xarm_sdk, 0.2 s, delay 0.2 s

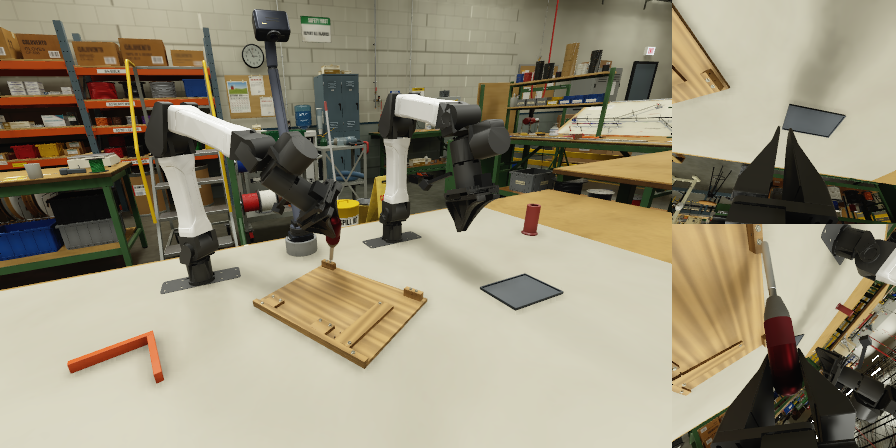R 270 10 920, 10 76 -64, -59 57 57, 35. L 363 299 902, 31 0 -95, 0 100 0, 11. Camera 891 -222 1161, -88 34 -33, 38 93 -5
right.set_servo_cartesian([269.8, 9.9, 920.5, 138.2, 30.5, -158.2])
right.set_gripper_position(395)
left.set_servo_cartesian([363.3, 298.8, 901.6, -180.0, 17.8, -179.9])
left.set_gripper_position(130)

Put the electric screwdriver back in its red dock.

right.set_servo_cartesian([274.9, 10.4, 919.5, 135.2, 28.5, -159.8])
right.set_gripper_position(282)
left.set_servo_cartesian([363.3, 298.6, 901.6, -180.0, 17.8, -180.0])
